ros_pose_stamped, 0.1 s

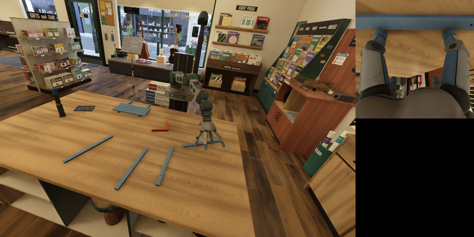R 766 422 53, 45 29 -85, 12 92 37, 160, tips 0 -93 158, 93 0 158, 0 94 158, -94 0 158. Base. Camera 1578 340 695, -84 -16 -51, -24 96 10
pose: {position: {x: 0.7656, y: 0.4222, z: 0.0531}, orientation: {x: 0.100, y: 0.956, z: 0.173, w: 0.217}}
gripper: {position: 0.1604}
thumb: {thumb_x: 0.0000, thumb_y: -0.0934, thumb_z: 0.1577}
index: {index_x: 0.0927, index_y: 0.0000, index_z: 0.1576}
middle: {middle_x: 0.0000, middle_y: 0.0936, middle_z: 0.1577}
ring: {ring_x: -0.0937, ring_y: 0.0000, ring_z: 0.1576}
base: {forward: 0.0000, left: 0.0000, turn_left: 0.000}

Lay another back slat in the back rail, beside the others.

pose: {position: {x: 0.7428, y: 0.4075, z: 0.0496}, orientation: {x: 0.101, y: 0.966, z: 0.147, w: 0.186}}
thumb: {thumb_x: 0.0000, thumb_y: -0.0934, thumb_z: 0.1571}
index: {index_x: 0.0935, index_y: 0.0000, index_z: 0.1579}
middle: {middle_x: 0.0000, middle_y: 0.0935, middle_z: 0.1577}
ring: {ring_x: -0.0936, ring_y: 0.0000, ring_z: 0.1577}
